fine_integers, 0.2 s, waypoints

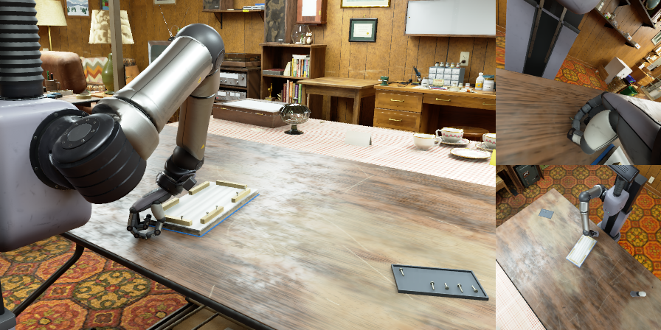R 307 45 -3, -17 -18 -97, -74 67 0, 0, tips 14 34 90, 16 45 92, 6 37 59, -8 34 53. Base. Camera -301 -709 438, 76 59 -27, 62 -79 1
30729,4497,-281,11800,-26612,1411,0,1446,3377,9003,1568,4517,9164,572,3669,5914,-800,3397,5304,0,0,0

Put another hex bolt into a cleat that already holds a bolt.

30722,4517,-278,11799,-26610,1412,0,1441,3398,8913,1558,4476,9072,570,3666,5883,-800,3397,5204,3,-12,0
